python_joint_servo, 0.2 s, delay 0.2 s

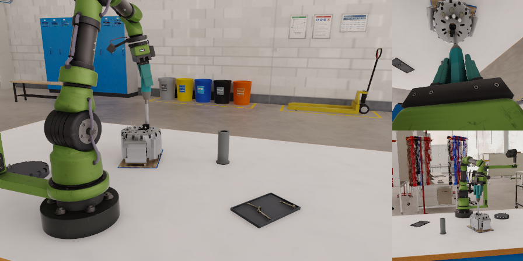R joints 7 13 23 88 -43 90 43, 424 47 273, 14 -16 -98, 78 63 0, 36. Camera -504 -452 383, 91 31 -26, 33 -94 1
arm.servo_j([0.130, 0.229, 0.402, 1.532, -0.751, 1.570, 0.747])
arm.gripper.move(0.036)

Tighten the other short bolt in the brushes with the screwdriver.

arm.servo_j([0.121, 0.223, 0.400, 1.492, -0.772, 1.632, 0.714])
arm.gripper.move(0.026)
